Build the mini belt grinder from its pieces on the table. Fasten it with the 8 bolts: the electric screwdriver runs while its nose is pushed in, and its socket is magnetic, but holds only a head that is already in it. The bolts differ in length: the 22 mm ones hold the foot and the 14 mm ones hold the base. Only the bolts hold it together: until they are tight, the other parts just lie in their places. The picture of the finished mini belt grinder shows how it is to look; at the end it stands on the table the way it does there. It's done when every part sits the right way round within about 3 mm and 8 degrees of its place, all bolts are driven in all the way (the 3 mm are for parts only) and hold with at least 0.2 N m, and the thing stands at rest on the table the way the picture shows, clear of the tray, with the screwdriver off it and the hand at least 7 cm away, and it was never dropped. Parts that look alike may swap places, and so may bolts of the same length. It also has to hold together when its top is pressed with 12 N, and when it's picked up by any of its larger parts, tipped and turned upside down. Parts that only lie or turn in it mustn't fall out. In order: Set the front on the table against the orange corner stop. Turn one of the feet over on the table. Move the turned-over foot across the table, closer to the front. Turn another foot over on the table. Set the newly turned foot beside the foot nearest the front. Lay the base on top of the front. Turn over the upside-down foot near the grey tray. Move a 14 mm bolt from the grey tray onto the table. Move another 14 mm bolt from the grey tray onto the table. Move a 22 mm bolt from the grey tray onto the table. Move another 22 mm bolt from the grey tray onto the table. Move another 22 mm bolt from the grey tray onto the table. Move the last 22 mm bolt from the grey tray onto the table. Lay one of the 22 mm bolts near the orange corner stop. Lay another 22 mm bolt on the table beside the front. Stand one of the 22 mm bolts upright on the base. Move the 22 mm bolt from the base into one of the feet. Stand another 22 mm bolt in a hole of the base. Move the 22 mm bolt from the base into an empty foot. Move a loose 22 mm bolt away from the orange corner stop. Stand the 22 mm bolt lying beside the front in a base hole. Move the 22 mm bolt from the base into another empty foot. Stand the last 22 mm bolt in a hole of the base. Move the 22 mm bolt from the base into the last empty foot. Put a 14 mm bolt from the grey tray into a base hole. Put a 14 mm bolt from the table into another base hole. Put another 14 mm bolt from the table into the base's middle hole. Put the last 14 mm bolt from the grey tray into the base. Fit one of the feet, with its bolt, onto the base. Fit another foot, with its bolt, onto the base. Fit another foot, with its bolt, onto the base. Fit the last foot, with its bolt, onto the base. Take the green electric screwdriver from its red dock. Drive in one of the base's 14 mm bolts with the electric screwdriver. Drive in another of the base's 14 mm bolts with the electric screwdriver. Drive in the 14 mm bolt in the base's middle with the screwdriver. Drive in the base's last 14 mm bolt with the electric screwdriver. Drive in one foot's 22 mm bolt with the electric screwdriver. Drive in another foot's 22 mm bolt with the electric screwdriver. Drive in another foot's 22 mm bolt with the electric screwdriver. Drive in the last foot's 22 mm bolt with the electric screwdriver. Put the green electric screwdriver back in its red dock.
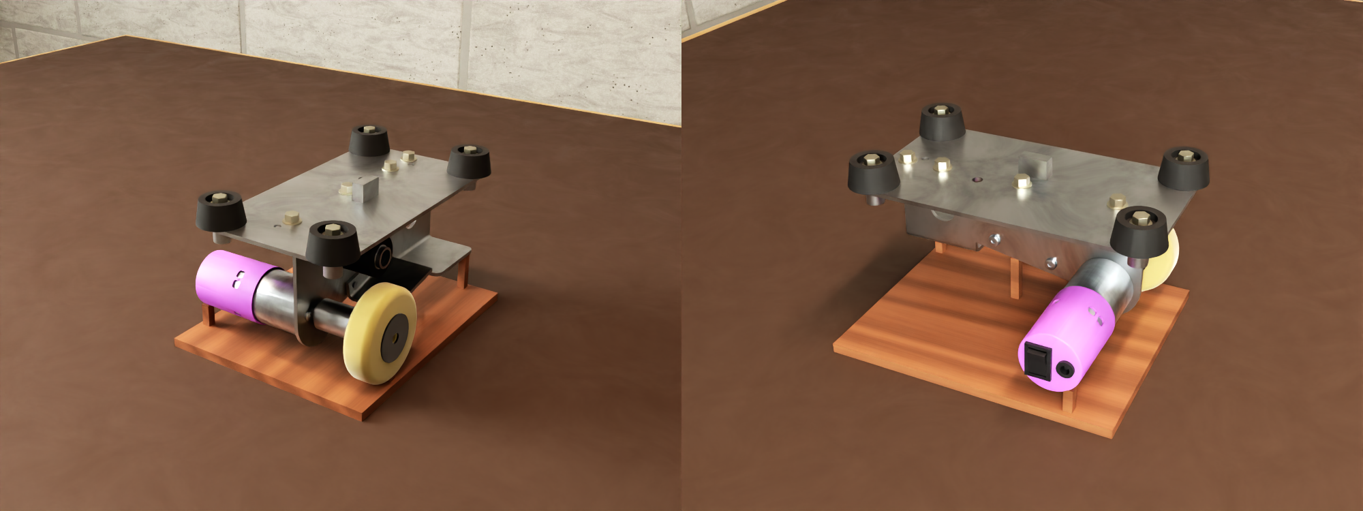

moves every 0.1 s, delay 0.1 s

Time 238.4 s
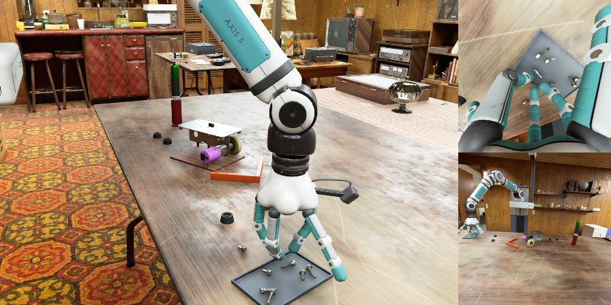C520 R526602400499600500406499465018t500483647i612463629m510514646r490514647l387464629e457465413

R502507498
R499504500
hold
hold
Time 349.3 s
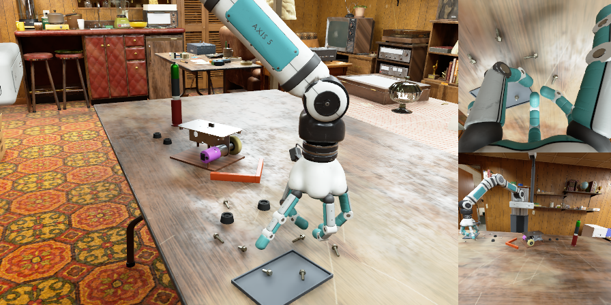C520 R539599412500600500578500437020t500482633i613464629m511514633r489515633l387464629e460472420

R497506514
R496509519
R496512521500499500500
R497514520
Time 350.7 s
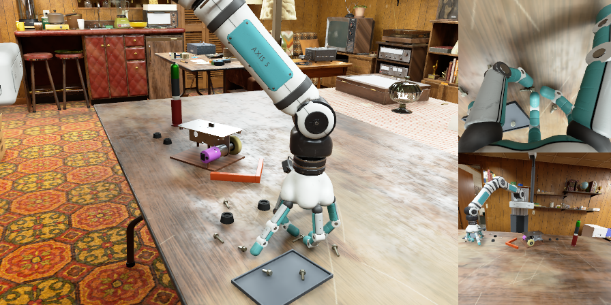C520 R537610423500600500578500437020t500482633i613464629m511514633r489515633l387464629e462479426

hold
R499500500
hold
Rt500502500m499499500r501498500
Rt500505500m497496500r503496500
R499500500
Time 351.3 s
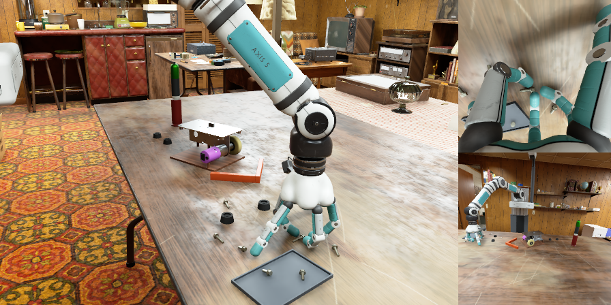C520 R537611423500600500578500437019t500483633i613464629m511514633r489515633l387464629e462479426

Rt500505500m497496500r503496500
Rt500505500m497496500r503496500
Rt500499500m497496500r500500499
Rt500499500m497496500r500500499
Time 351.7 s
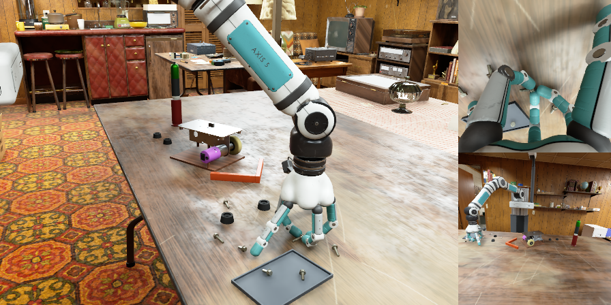C520 R537611423500600500578500437008t500488633i613464629m507509633r492511633l387464629e462479426

Rm496496500
Rm497497501
Rt500503499i498500502m499500499r501498499l502500502
Rt500503498i496501503l505501504
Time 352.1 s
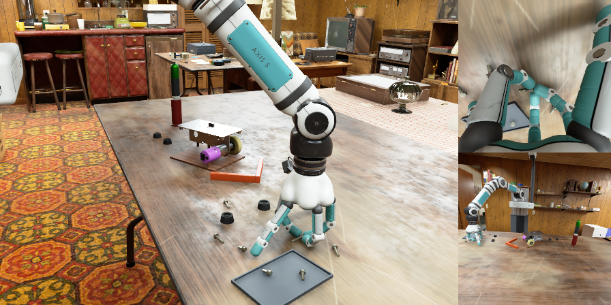C520 R537611423500600500578500437006t500487633i613464629m504505633r492511632l387464629e462479426

Rt500503498i495501504m500500498r502497499l505502505
R499498500t500502499i494502505m499499499r502497499l505502505
R499495500m499499499l506502505
R499494500i495502504r502497498l504501503
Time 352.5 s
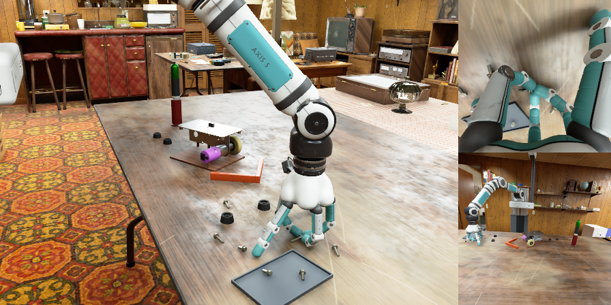C520 R537611423500600500578500437004t500489632i607465633m504505631r492510633l392465634e462479426

Rt500502499i494502504l503501502
Ri494502504
hold
Ri497501503
Ri497501502
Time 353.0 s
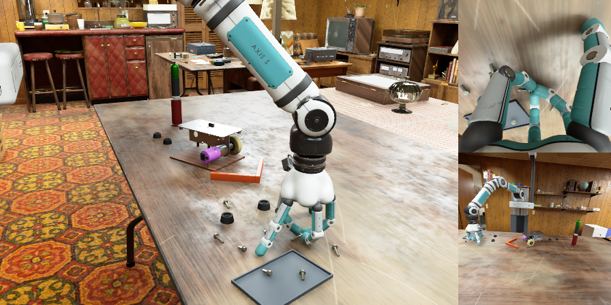C520 R537609423500600500578500437003t500490632i600467639m504504631r493510632l399467639e462478426

Ri496501503
Ri495502503
Rr502497497
hold
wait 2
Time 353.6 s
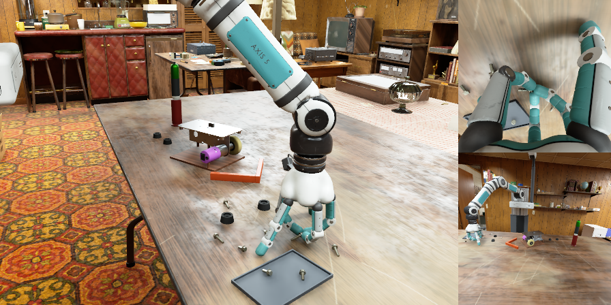C520 R537609423500600500578500437003t500490632i599468640m504504631r493510632l399467639e462478426

Rt500501500
hold
hold
Rt500502499
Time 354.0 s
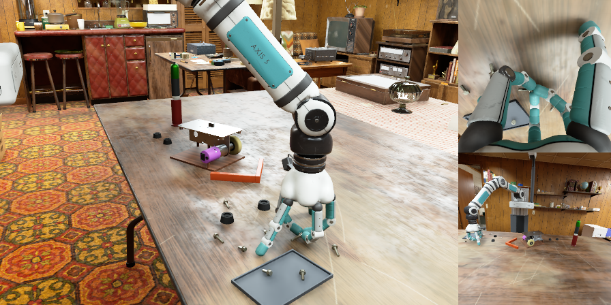C520 R537609423500600500578500437003t500490632i599468640m504504631r493510632l400467639e462478425

hold
R499495500i497501502
R499488500499499500500r502497498
R497481505498493501500i499500501
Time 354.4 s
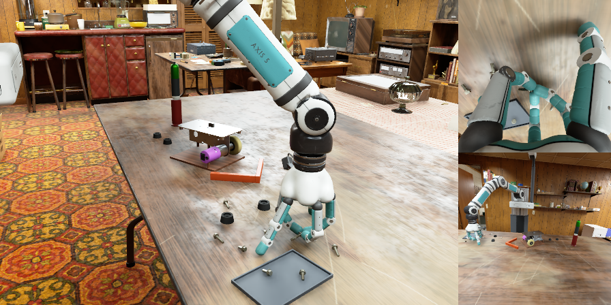C520 R537608423500600500578500438003t500490632i597469641m504504631r493510632l400468640e462477425

R493476512496483502500
R487472518493473503500i501500499l495498496
R483469523491466504500i501500499
R482467525490463506500
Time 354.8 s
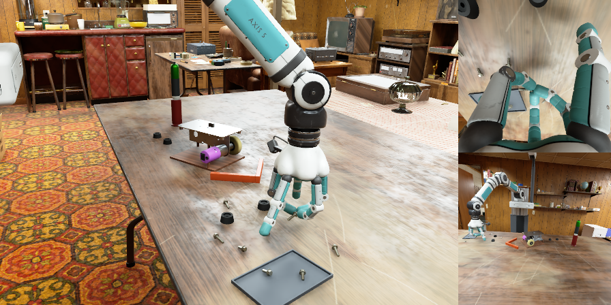C520 R533598428498600492593499463003t500490632i597469641m504504631r493510632l401468640e459469430

R483467526490462507500
R484468526490462507500
R484469526490462507500
R484468526489463507500
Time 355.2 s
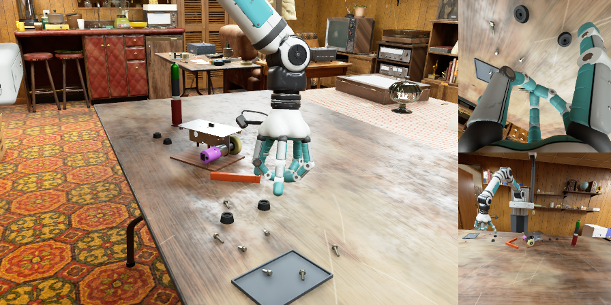C520 R526584439498597476598507519003t500490632i598469641m504504631r493510632l400467640e454456440

R484467526488463508500
R484468525488464508500
R483469524488464508500
R482470524487464509500
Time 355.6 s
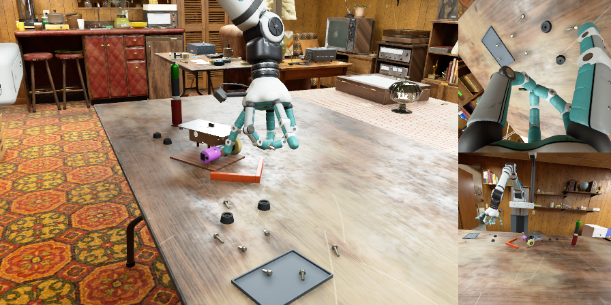C520 R520571450506592460572524565003t500490632i598469641m504504631r493510632l400467640e445446450

R482472524486464509500
R482476525486465509500
R482480527485466510500
R480486530484466510500r502498499
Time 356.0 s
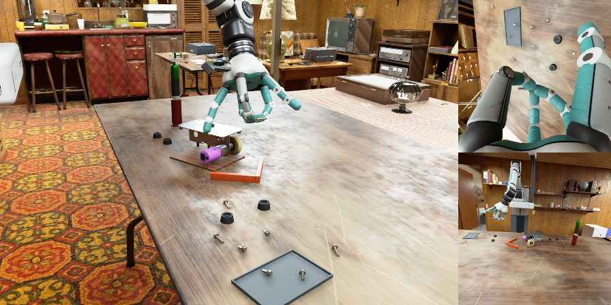C520 R512559460519584449526546585002t500490632i598469641m504504631r493509632l400467640e435437458

R478493532483466511500
R477498532483467511500
R477499530482467511500m498499500
R477499530481467511500t500501499
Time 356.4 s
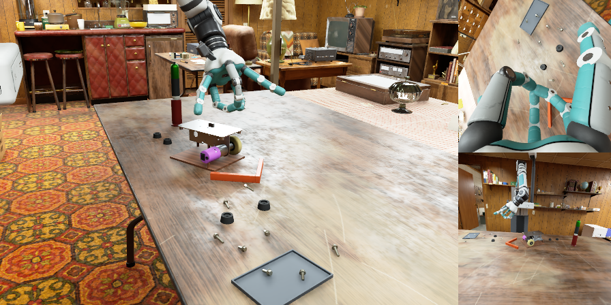C520 R503556474535574442476567570002t500491632i598469641m504504631r493509632l400467640e428435467

R506499489506510497500
R516500476t500502499
hold
hold
